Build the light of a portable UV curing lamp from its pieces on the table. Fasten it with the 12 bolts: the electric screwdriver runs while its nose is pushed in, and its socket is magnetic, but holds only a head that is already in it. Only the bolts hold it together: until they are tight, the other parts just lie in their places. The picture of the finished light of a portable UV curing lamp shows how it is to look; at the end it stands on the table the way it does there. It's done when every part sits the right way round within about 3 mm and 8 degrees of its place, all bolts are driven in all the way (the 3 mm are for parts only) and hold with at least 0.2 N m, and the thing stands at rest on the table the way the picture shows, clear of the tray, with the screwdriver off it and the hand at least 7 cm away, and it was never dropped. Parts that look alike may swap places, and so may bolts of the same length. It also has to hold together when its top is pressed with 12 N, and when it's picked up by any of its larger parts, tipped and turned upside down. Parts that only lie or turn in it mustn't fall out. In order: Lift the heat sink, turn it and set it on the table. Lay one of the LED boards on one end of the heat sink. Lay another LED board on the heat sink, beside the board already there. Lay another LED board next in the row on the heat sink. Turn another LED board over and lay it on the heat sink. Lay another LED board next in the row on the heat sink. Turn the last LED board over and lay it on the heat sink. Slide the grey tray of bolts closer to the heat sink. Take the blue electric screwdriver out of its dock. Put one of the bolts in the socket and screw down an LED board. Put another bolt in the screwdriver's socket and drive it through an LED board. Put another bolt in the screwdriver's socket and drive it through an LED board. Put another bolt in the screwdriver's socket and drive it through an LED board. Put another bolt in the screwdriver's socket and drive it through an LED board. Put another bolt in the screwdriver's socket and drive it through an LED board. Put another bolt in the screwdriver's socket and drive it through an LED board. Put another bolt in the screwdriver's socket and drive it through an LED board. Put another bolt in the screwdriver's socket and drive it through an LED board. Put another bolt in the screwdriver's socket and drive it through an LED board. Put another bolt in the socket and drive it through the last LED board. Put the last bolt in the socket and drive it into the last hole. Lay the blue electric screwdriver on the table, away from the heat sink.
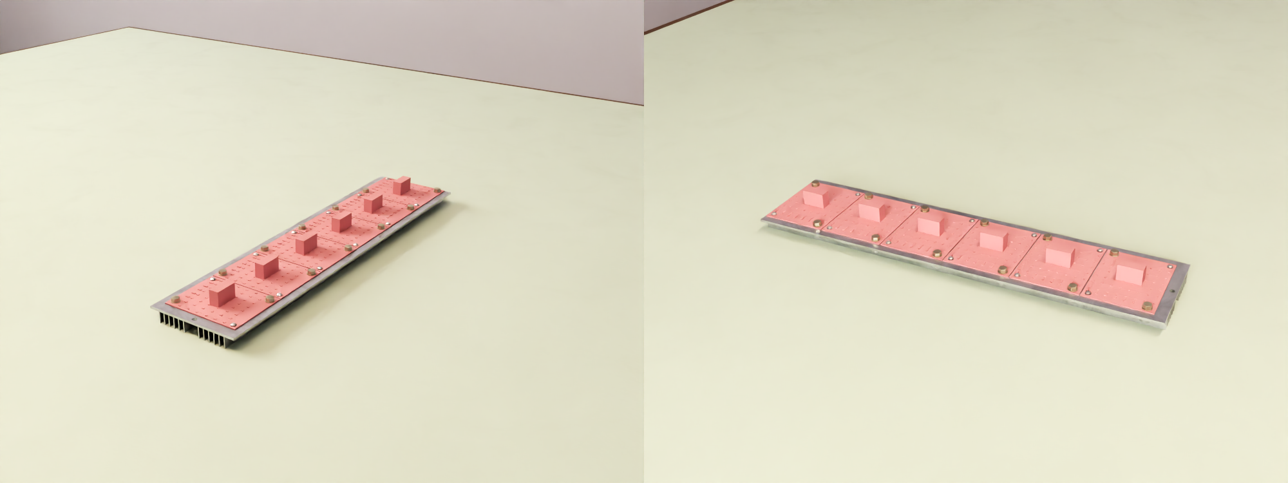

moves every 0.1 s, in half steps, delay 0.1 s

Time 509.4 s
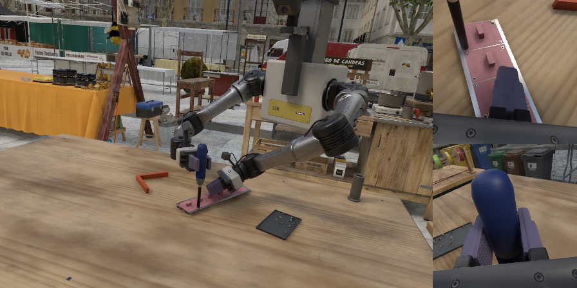C517 R497586474549498413413500451031e477583596 L503619496417549472468500595000e589551461

hold
hold
R498512499
hold
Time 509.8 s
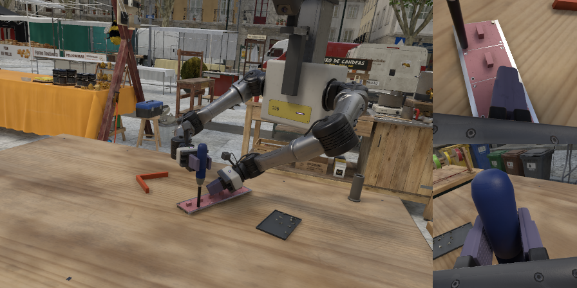C517 R497586474548498413413500452031e477583597 L503619496417549472468500595000e589551461

hold
R501512503
hold
hold
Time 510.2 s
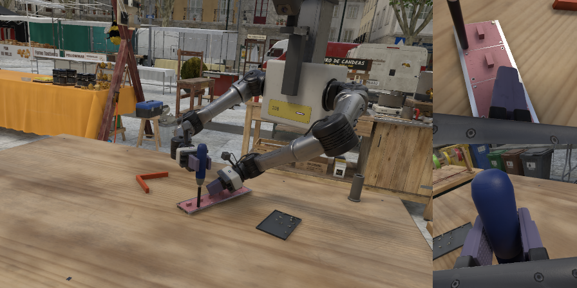C517 R497586474548498413413501452031e477583596 L503619496417549472468501595000e589551461

hold
hold
R499512502
hold
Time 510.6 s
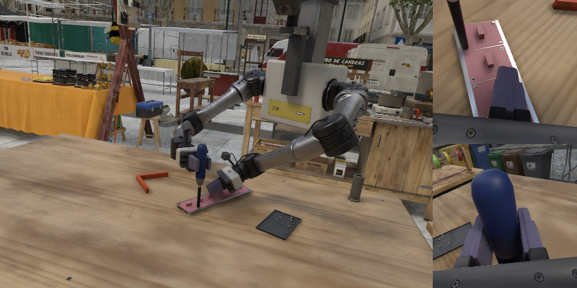C517 R497586474548498413412501452031e477583597 L503619496417549472468500595000e589551461

hold
hold
hold
hold
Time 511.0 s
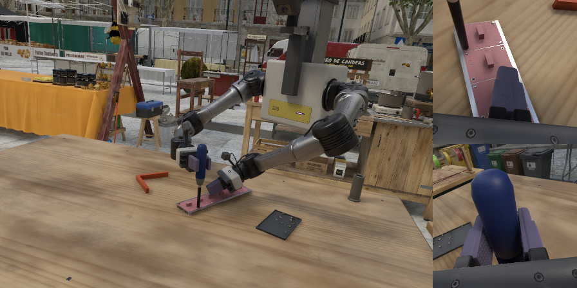C517 R497587474548498413413501452031e477583596 L503619496417549472468500595000e589551461

hold
hold
hold
hold
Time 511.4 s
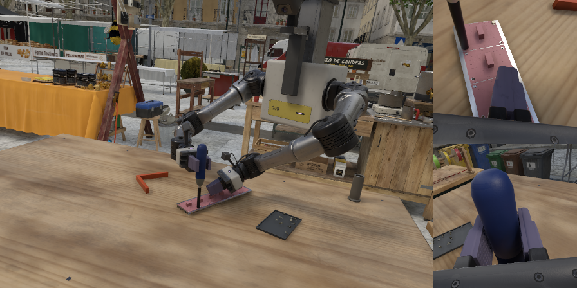C517 R497587474548498413413501452031e477583596 L503619496417549472468501595000e589551461

hold
hold
hold
hold
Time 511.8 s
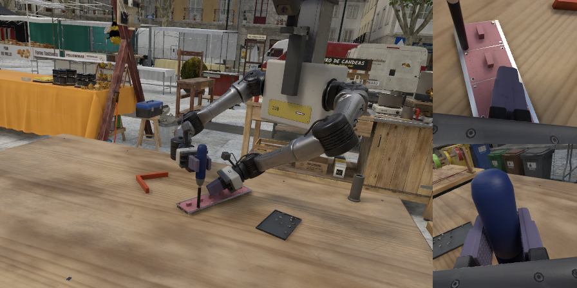C517 R497587474549498413413501451031e477583596 L503619496417549472468500595000e589551461

hold
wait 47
R499506502
R498496499
R498484499
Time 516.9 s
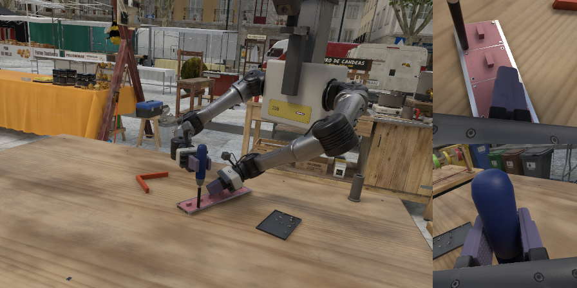C517 R497587474548498413413501452031e477583596 L503619496417549472468500595000e589551461

R497470501
R496452503
R496434503
R499432502 L500504500502500496500
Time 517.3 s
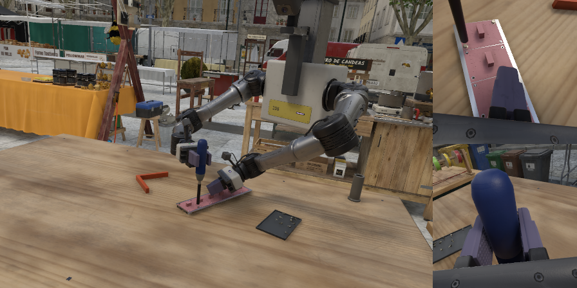C517 R496581474548499412412500452031e475580597 L503619496417549472468500595000e589551461

R502442501 L502492501502500492500
R503462499 L505478498502500483514e488450498
R500482500 L512462495502500470510
L527462487503502459500
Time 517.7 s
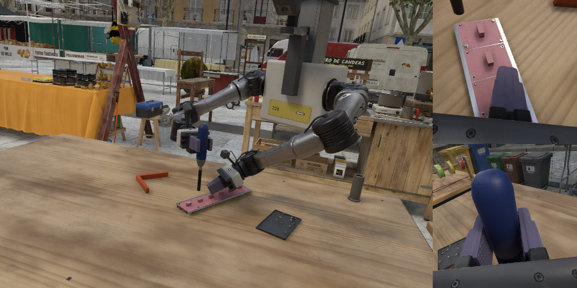C517 R496570474548499412412500452031e471572597 L504617496420554473468501595000e587546461

L556478475506504449500e516412486
Re496494498 L583496467509504444500e547440475
L596504462510506442500e554454474
L598508463510508442500e558470476
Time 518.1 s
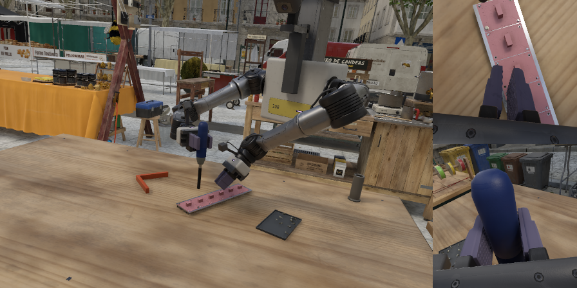C517 R496569474548498412412500452031e471571597 L514612492442578477472507596010e590529458

L596502462510508442500e559476479
L601506462512508443500e561496478
L603500463513508444500e555492481
L604502462514508442500e546494486
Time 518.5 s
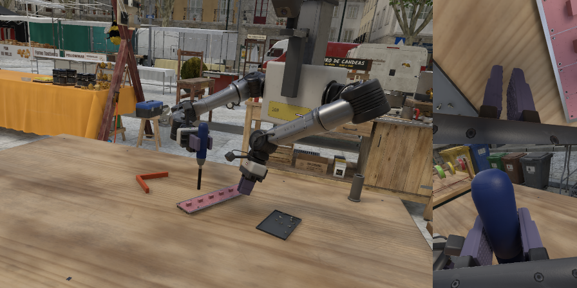C517 R496569474548499412412500452031e469571597 L535613485477596486481510598010e603525453

L604506462514510442500e545512487
L600506464515510445500
L589514468517508450500e532524490
L570522473513504462500e527536492
